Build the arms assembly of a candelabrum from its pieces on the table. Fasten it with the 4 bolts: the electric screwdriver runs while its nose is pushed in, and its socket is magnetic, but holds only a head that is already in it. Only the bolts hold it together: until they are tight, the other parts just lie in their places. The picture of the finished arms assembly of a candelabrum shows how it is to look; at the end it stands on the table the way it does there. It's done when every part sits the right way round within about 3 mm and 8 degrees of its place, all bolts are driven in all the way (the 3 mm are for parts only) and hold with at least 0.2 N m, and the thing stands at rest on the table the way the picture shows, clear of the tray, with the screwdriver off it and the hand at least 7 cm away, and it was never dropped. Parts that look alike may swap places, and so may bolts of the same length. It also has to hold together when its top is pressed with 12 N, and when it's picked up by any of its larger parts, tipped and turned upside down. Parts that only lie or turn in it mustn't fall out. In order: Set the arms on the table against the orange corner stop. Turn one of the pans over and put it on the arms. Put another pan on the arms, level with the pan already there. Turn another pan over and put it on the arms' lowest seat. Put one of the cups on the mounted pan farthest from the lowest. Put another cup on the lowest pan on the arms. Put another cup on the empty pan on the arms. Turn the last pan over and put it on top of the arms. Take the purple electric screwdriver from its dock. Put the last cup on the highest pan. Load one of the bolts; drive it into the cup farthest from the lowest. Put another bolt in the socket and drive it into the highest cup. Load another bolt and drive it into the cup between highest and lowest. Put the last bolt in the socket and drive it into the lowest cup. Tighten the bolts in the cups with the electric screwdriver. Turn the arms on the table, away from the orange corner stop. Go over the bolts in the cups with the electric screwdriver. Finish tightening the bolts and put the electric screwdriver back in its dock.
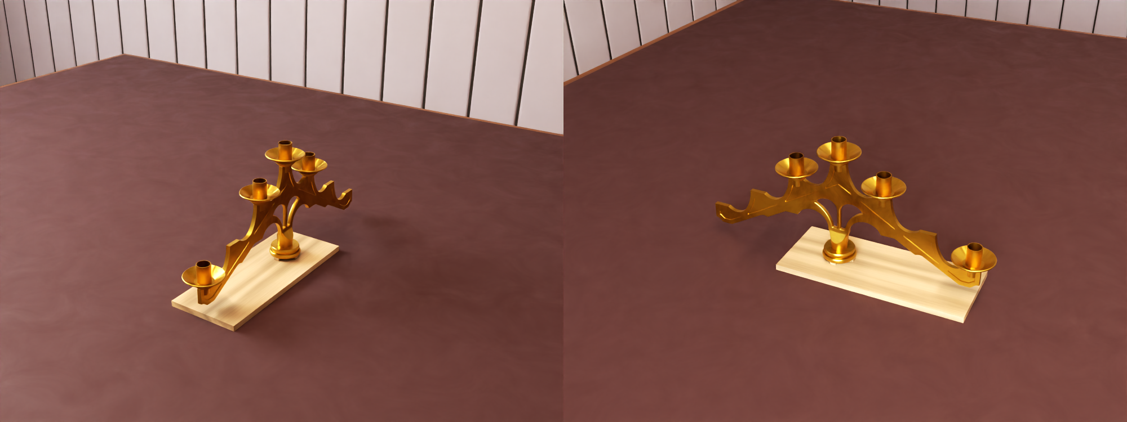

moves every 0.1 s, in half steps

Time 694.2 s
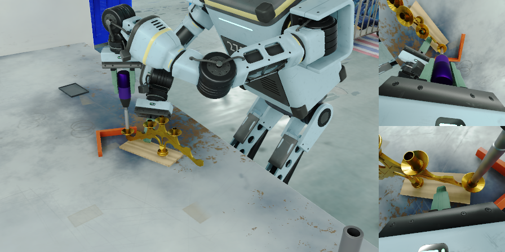C529 R467669527482571431403501526000e467649639 L451630531500600501400500495036e517604502

L506504504
L504510505
L503516503
L503506501
L503496501
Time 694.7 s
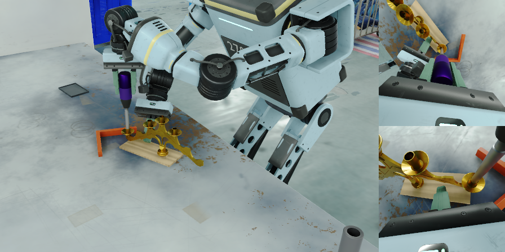C529 R467669527482571431403501526000e467649639 L452631532499600500400499494036e517605502

L503496501
hold
hold
hold
hold
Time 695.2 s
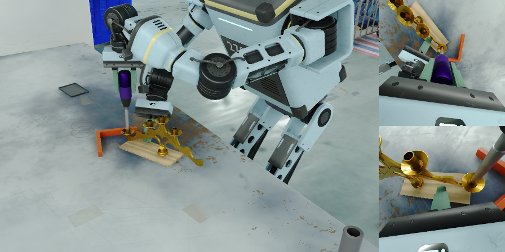C529 R467669527482571431403501526000e467649639 L452630532499600500400499495036e517605502

L500502500
L497502499
L497502499
hold
hold
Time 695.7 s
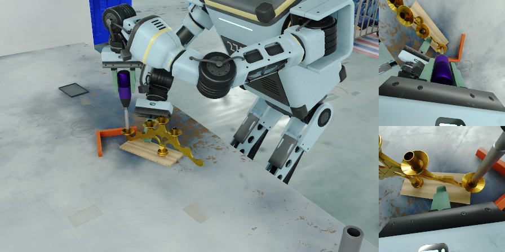C529 R467669527482571431403501526000e467649639 L452630532500600500400500495036e517604502

hold
hold
hold
R500502500
R500506500
